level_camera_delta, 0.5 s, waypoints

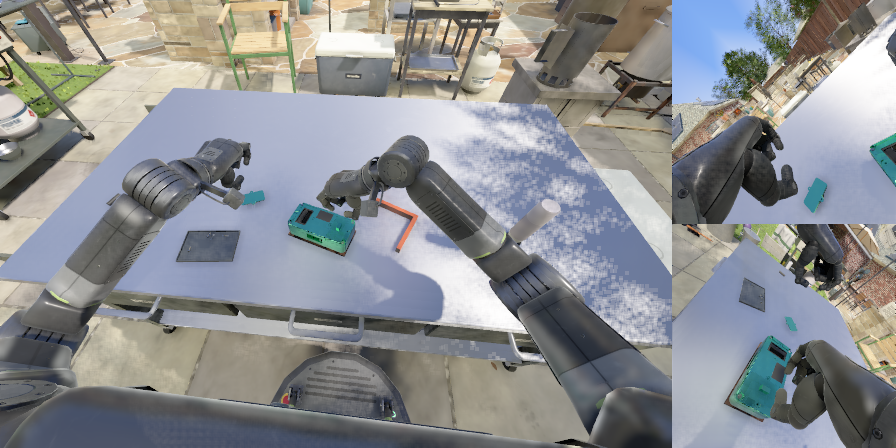R 6 473 368, -3 100 3, -90 -4 43, 13, tips 17 27 107, 17 66 108, 6 43 74, -10 40 66, -21 39 59. L -217 402 438, 4 88 47, -28 46 -84, 13, tips 17 -27 107, 18 -67 108, 7 -43 74, -10 -40 66, -22 -39 59. Base. Head 6 51. Camera 587, 0 81 58, 100 0 0

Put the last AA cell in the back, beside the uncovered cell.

R604475504516538507499t500499500i500500500m500500500r500500500l500500500 L420547513484444487503t500502500i500498500m500500500r500500500l500500499 B500500500 E499500
